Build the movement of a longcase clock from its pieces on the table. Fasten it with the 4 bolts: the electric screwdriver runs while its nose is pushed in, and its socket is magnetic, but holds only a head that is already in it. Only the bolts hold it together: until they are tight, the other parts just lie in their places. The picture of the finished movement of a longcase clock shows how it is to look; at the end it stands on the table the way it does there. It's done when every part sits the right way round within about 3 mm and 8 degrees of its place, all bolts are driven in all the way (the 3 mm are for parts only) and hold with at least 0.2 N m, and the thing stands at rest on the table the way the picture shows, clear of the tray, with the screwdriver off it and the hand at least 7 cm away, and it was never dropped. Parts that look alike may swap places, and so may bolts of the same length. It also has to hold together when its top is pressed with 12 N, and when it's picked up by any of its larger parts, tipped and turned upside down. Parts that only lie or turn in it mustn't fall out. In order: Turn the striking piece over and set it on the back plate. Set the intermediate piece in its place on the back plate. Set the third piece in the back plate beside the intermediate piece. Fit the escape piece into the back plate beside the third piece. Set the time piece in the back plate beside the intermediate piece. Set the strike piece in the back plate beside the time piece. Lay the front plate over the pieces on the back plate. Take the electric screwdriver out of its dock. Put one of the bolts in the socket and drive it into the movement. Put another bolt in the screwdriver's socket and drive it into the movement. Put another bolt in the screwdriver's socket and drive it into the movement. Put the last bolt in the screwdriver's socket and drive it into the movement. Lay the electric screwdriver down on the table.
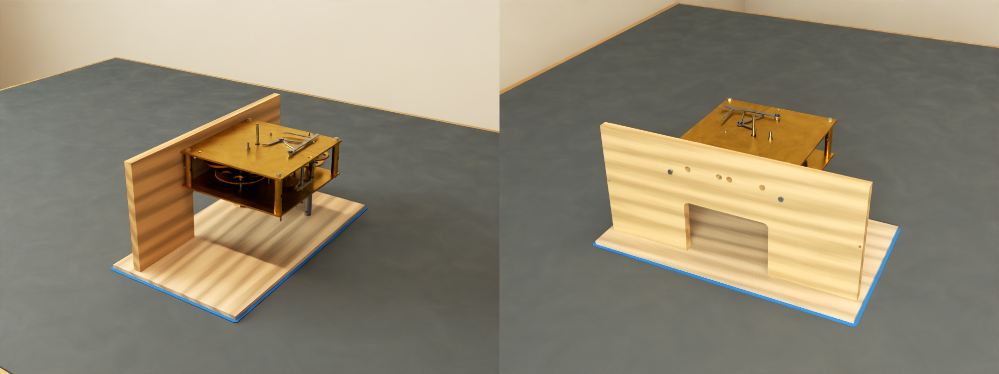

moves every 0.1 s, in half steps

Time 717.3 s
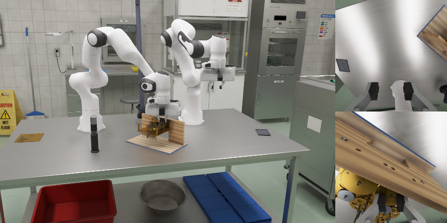C516 R495638675501600502600500494018e407517709 L572586674501600500400501497038e515512778

R500500500500500500494
R500500500500500500497
hold
hold
hold
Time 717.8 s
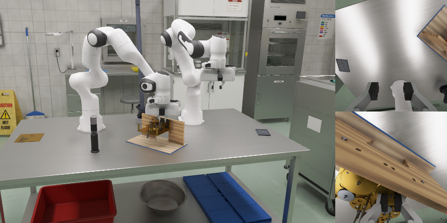C516 R495638675501600502600500494009e407517709 L572586674501600500400501497038e515512778

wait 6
R500498500
R500492500
R500482500
R500472500
R499466499
R499466499
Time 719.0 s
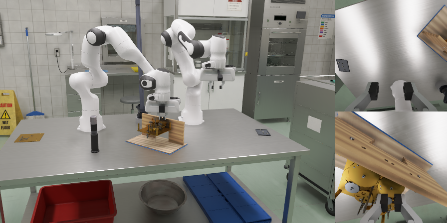C516 R495632675501600502600499494009e404515711 L572586674501600500400501497038e515512778

R500474500
R503484500
hold
hold
hold
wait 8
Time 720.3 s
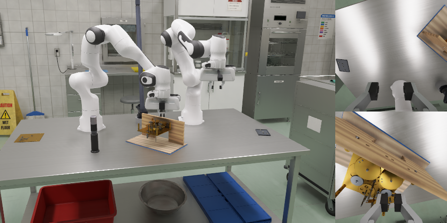C516 R495629675500600502600500494009e403514713 L572586674501600500400501497038e515512778

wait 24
R500506503499500501500
R501514504496500501500
R501518504
R501516501
R501510501499500501500
